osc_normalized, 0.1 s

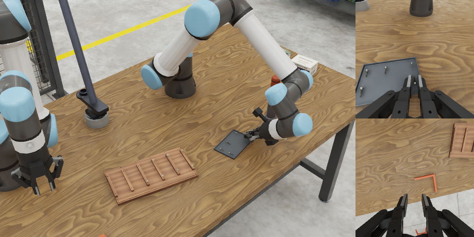R 481 -421 301, 1 0 -100, 27 96 0, 30. L 522 390 36, -77 -2 -64, -2 100 0, 11. Camera 1312 -627 1140, -60 49 -63, 65 76 -2

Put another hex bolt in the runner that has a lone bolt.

[0.000, 0.000, 0.000, 0.000, 0.000, 0.000, 0.30, -0.005, -0.009, -0.010, -0.001, 0.001, -0.011, 0.74]
